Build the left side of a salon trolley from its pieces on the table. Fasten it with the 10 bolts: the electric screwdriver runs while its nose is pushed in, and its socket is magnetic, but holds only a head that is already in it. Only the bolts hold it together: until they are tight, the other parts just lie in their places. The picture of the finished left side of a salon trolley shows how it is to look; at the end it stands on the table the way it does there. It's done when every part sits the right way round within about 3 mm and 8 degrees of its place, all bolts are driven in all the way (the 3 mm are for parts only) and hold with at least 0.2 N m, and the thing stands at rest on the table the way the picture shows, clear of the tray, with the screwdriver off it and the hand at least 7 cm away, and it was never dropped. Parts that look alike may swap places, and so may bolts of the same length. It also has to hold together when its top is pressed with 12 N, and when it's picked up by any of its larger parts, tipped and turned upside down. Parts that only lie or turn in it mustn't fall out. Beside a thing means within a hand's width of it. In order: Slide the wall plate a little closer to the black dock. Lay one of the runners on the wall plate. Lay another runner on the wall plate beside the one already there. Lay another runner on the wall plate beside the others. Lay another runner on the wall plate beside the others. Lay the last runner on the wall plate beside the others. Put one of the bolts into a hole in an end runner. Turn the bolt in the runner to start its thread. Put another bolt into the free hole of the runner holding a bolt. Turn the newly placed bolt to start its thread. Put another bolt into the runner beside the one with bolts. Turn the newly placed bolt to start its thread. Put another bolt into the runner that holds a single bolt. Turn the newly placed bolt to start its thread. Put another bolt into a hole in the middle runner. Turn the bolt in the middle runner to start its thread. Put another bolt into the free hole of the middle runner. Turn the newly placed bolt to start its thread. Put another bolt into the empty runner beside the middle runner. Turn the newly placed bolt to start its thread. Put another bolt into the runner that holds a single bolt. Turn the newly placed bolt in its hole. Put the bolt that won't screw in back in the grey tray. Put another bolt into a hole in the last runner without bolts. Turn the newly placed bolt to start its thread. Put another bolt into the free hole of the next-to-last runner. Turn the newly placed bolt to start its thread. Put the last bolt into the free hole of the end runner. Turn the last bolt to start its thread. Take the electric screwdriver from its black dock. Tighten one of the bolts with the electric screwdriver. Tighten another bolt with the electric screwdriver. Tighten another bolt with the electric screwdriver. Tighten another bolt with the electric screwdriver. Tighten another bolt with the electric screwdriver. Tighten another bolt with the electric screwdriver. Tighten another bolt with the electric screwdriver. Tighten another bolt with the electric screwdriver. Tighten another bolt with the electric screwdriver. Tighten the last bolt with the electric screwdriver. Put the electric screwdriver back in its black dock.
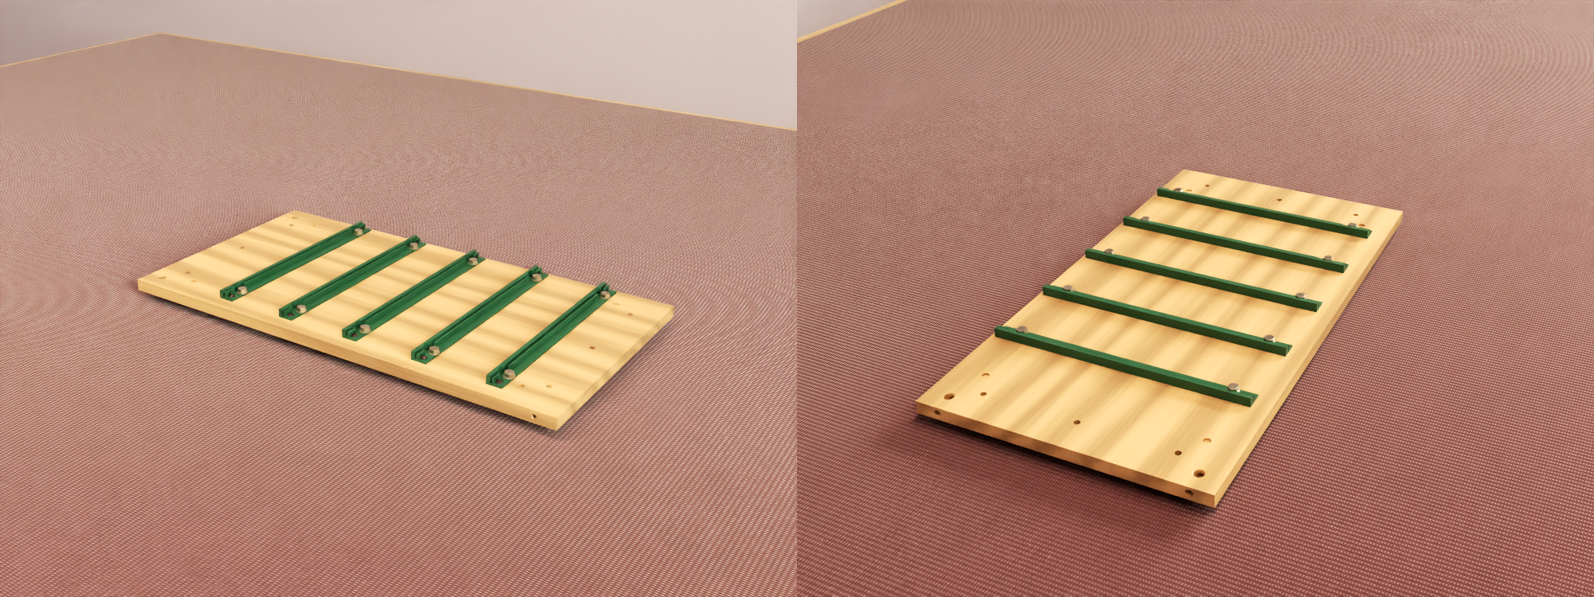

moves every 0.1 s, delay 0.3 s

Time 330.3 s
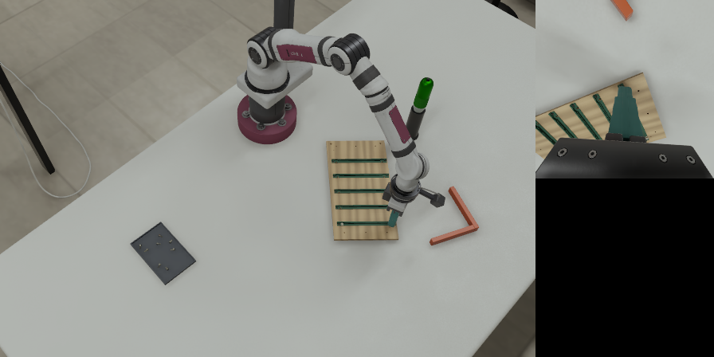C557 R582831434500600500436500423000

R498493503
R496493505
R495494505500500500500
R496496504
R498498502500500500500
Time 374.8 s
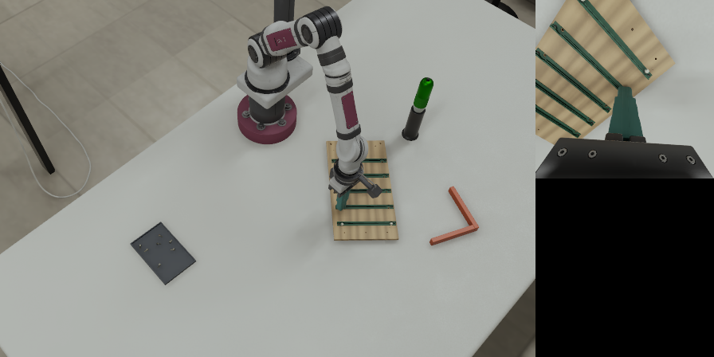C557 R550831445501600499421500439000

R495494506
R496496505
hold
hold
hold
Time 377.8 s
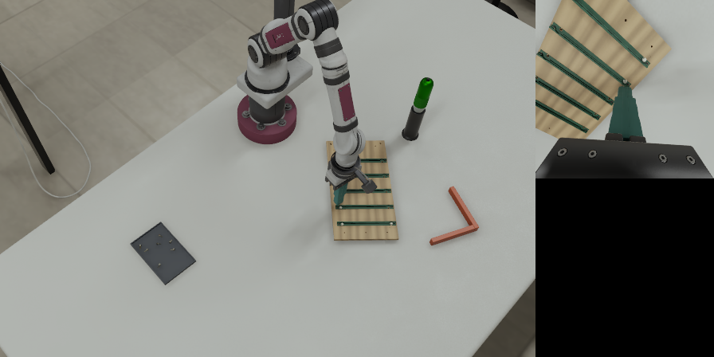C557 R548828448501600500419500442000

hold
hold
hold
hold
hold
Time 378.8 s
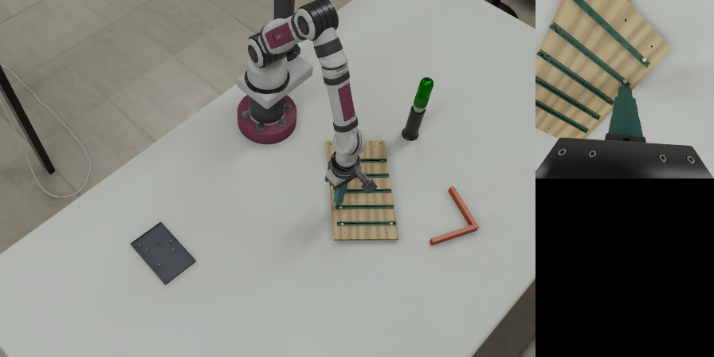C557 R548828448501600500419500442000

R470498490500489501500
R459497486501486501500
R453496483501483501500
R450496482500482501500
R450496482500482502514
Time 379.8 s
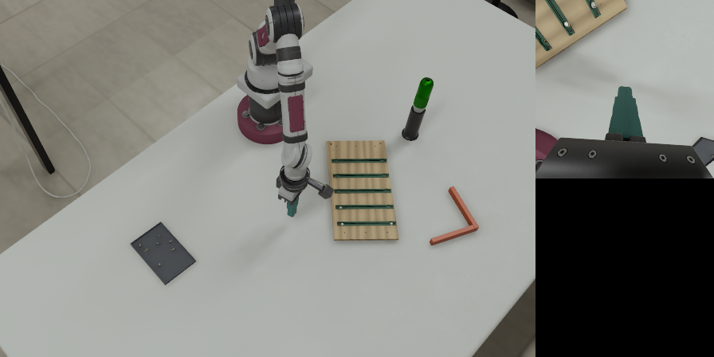C557 R513825435500600501453500412000

R449499481500481502500
R448500481499481502500
R448501483499482502500
R447502484500482503500
R447503485499481503500
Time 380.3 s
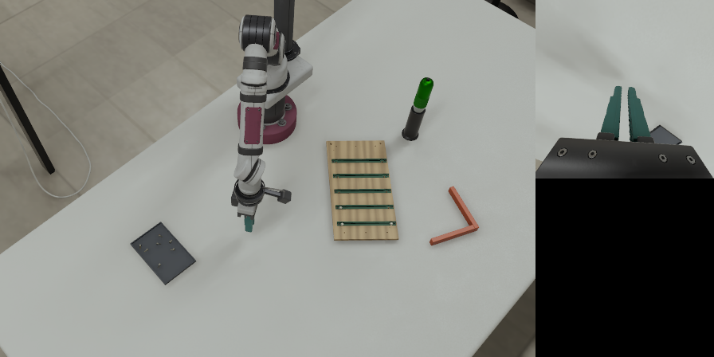C557 R489825427498600501481500402010

R447505486499481502500
R446505488499481502500
R446505490499481502500
R447505492499482502500
R447506494499482502500
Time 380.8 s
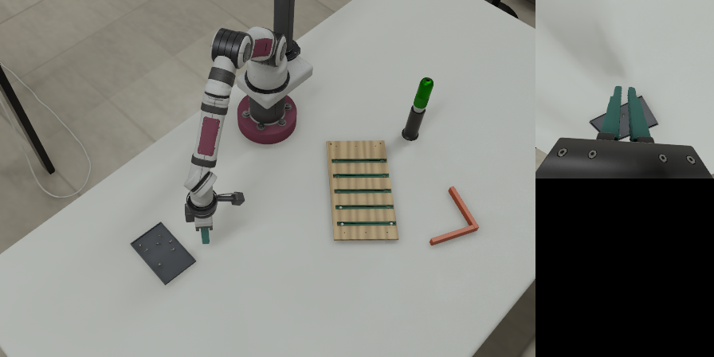C557 R459826418496600499518499402010

R451506496499483503500
R459505497499486502500
R470504498500490502500
R482502498
R492501499499498501500
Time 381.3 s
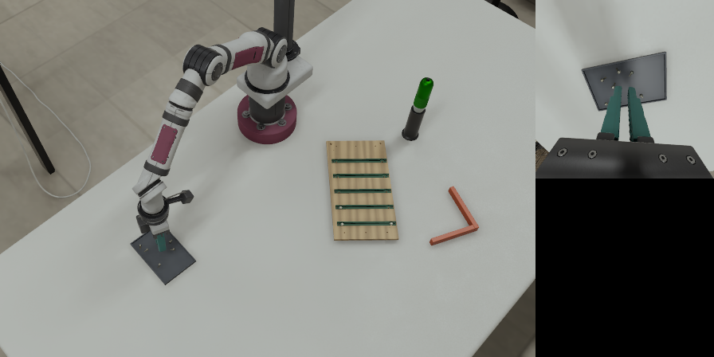C557 R433829416495600496548499412010

R497501500499499501500
hold
hold
hold
hold
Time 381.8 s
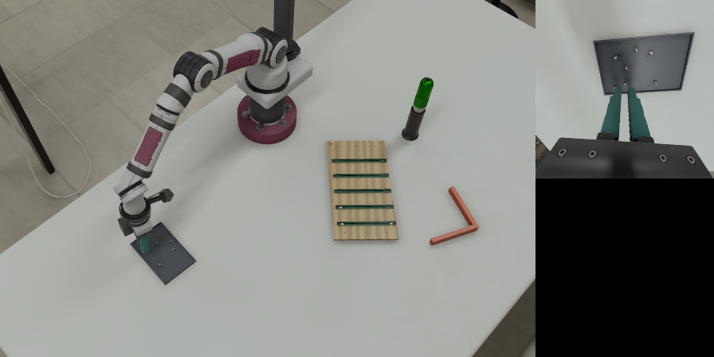C557 R426830415494600495554500416010

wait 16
R502502501
R504504502
R506506503500499500500
R507507504
R505507503
R503506502
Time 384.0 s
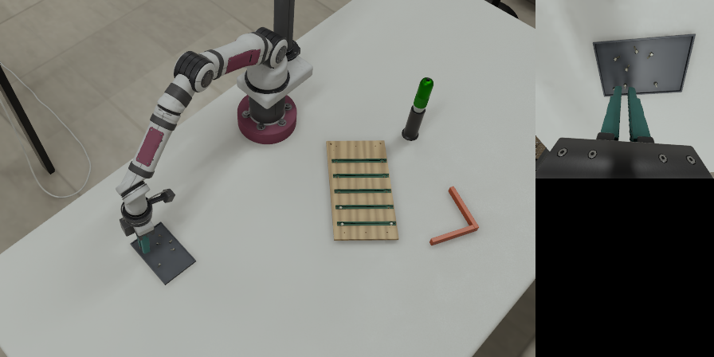C557 R427831416493600495554500416010

R501506501
R500505500
hold
hold
R500501500500500500490
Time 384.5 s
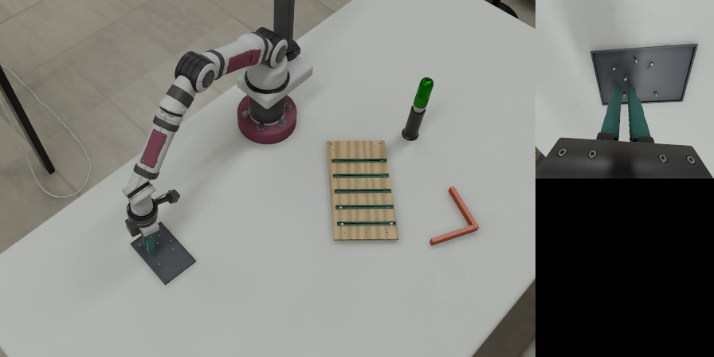C557 R429835417493600495555500416010

hold
hold
hold
hold
hold
hold
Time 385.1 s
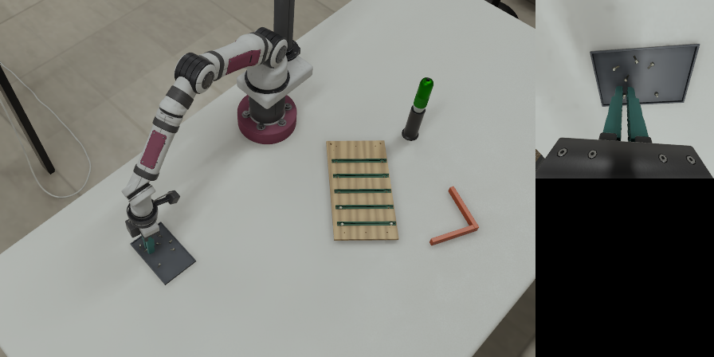C557 R429835417493600495555500416006

hold
hold
hold
hold
hold
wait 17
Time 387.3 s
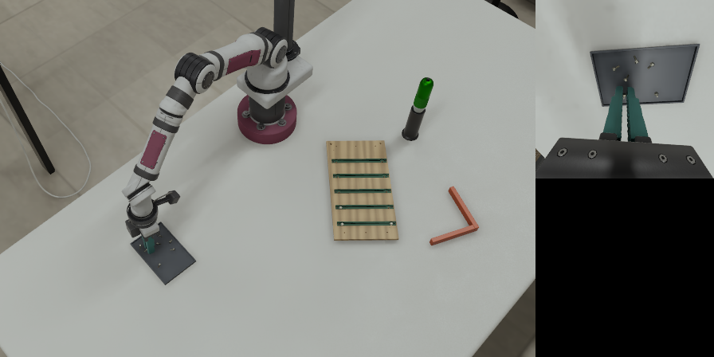C557 R429835417493600495555500416006

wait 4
R500500500
R501497500
R504489500500497501500
R510481500501494502500
R520478501504487504500
R530480502507481505500
R540486503510475506500
R546493504513471506500
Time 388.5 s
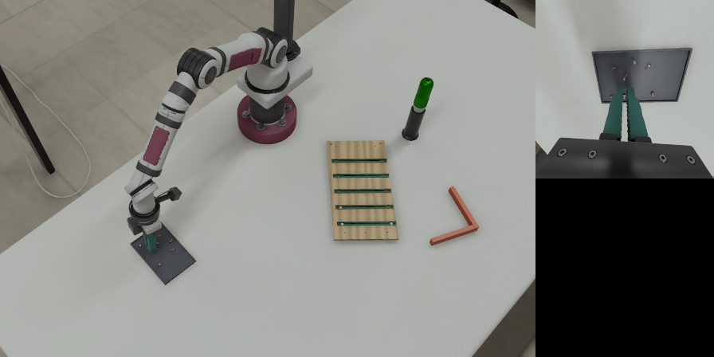C557 R432830417491600496560502420006

R549498505514468507500
R549501506515467507500
R549501507515466508500
R550501509515465508500
R550501511514464509500
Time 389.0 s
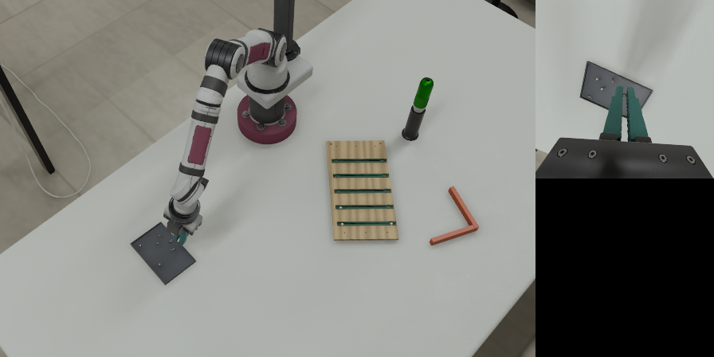C557 R454825419478597507589523460006

R549501512514463510500
R549500512514462511500
R549499513514462511500
R548500513514461512500
R548501512514461513500
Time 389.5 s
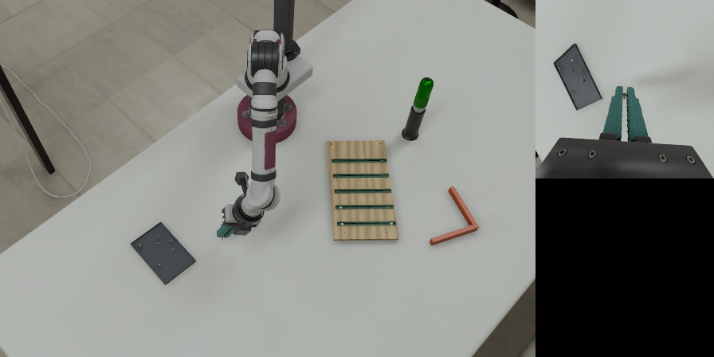C557 R479825424454588509586541529006

R547501512512460514500
R547500512511459514500
R548500512510459515500
R548501511509460515500
R548501511507461515500
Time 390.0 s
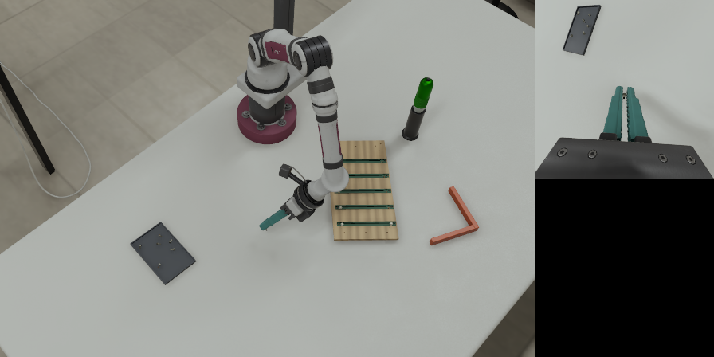C557 R504824430434574487532543584006

R549502510506462515500
R549501509505463514500
R549501508503464514500
R549501508502465513500
R548501508501467512500
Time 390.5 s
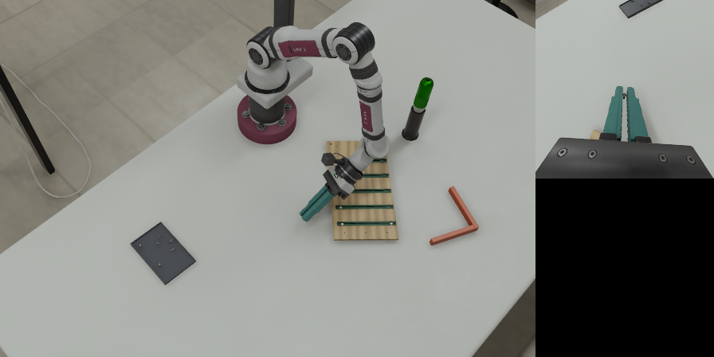C557 R530825435438560449458529586006

R548501508500468511500
R548500508498470510500
R549500509498471509500
R549500510497473507500
R545501509497475506500
